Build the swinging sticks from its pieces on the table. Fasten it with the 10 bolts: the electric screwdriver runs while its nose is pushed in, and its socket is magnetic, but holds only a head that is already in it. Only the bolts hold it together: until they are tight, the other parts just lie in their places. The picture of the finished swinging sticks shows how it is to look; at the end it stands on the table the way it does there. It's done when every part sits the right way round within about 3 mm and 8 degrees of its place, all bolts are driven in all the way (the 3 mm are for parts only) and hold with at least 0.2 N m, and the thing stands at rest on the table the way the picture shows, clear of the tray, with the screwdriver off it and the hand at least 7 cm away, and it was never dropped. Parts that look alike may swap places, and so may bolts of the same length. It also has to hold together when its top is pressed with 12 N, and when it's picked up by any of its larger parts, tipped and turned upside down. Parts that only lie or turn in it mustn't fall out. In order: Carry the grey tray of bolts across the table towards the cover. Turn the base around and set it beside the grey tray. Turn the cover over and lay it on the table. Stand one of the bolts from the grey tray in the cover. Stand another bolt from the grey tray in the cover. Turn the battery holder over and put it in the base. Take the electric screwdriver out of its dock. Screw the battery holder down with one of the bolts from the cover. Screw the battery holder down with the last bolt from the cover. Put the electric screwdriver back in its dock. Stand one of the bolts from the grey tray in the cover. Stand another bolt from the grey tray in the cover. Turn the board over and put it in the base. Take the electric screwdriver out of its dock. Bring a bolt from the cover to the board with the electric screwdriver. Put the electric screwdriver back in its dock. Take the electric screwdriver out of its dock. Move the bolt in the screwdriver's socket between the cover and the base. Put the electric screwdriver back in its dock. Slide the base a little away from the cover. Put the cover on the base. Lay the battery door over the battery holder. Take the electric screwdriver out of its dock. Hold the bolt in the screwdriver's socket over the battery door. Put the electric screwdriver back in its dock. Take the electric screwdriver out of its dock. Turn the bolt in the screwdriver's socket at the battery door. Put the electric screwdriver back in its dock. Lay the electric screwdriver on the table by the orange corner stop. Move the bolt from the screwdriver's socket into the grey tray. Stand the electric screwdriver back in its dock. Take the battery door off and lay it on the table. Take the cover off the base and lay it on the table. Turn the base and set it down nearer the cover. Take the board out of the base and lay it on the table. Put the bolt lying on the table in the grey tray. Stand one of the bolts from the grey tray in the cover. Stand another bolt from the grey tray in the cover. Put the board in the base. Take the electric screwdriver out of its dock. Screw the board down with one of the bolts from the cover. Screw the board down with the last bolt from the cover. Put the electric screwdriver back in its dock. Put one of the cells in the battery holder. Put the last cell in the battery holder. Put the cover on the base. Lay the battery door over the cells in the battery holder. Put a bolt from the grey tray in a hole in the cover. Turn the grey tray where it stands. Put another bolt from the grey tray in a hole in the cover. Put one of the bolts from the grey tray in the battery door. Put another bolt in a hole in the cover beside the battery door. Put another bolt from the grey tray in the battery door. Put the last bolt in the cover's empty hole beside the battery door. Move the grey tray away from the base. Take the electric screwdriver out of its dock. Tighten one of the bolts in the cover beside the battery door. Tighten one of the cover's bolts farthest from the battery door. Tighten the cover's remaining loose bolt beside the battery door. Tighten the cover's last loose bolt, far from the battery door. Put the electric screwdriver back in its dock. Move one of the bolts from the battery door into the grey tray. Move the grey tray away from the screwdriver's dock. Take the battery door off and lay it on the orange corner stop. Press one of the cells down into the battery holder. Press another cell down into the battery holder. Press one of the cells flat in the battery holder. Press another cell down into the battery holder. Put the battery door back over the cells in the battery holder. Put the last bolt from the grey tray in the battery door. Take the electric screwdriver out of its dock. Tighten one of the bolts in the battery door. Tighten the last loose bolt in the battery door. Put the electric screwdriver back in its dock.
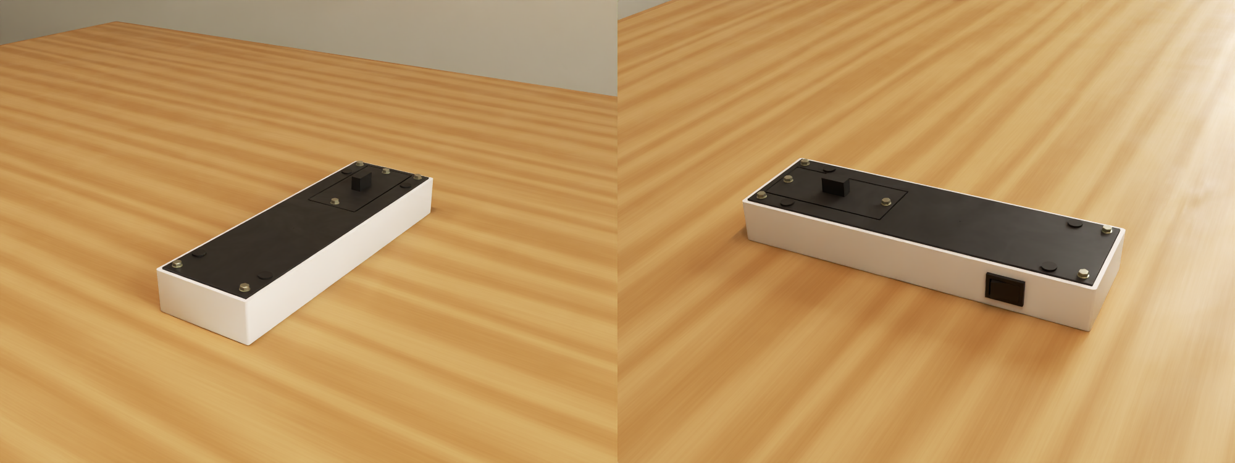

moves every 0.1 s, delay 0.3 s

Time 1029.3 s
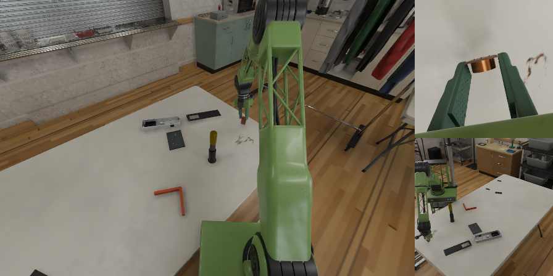C548 R560676455515594471570469435035e551527397 E502548

R491499556520503484500
R491498557520503485500
R493498557520502485500
R493498557521502485500
